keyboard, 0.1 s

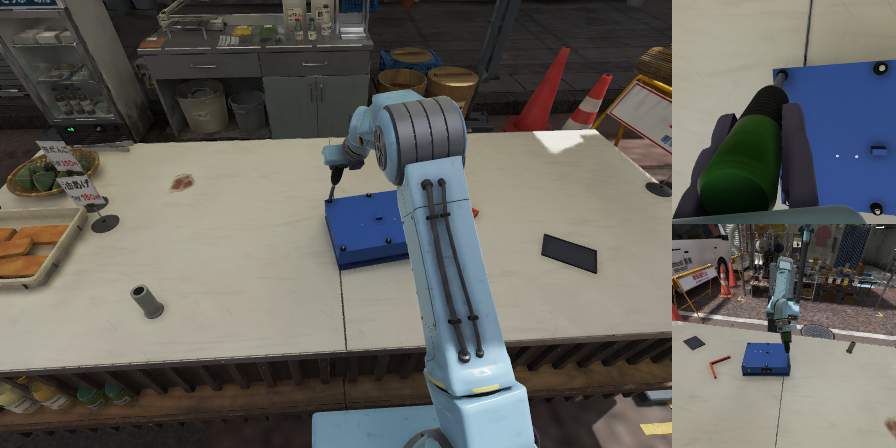R 23 528 742, -27 84 48, 94 11 33, 30. Base. Camera 778, 0 72 70, 100 0 0

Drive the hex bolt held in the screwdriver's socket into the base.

> a2 w1 l1 x30
